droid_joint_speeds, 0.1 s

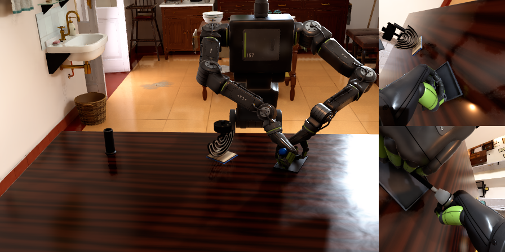R joints 75 3 -105 61 56 -36 -5, 597 60 39, 42 -26 -87, 30 94 -14, 0, tips 35 64 102, 20 37 69, 6 35 69, -9 31 64, -22 31 61. L joints 52 41 -76 89 86 -57 -72, 450 139 1, 21 9 -97, 26 95 14, 0, tips 17 -42 106, 19 -50 107, 7 -45 63, -10 -43 57, -22 -41 52. Torso joints 433. Base. Camera 1986 -103 828, -91 -11 -40, -11 99 -4

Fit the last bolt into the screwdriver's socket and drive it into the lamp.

[0.00, 0.00, 0.00, 0.00, 0.00, 0.00, 0.00, 1.00, 0.000, 0.000, 0.000, -0.007, 0.010, 0.011, 0.000, 0.000, 0.000, 0.000, 0.000, 0.000, 0.000, 0.000, 0.000, 0.00, 0.00, 0.00, 0.00, 0.00, 0.00, 0.00, 1.00, 0.000, 0.000, 0.000, 0.000, 0.000, 0.000, 0.000, 0.000, 0.000, 0.000, 0.000, 0.000, 0.000, 0.000, 0.000, 0.000, 0.000, 0.000, 0.00]
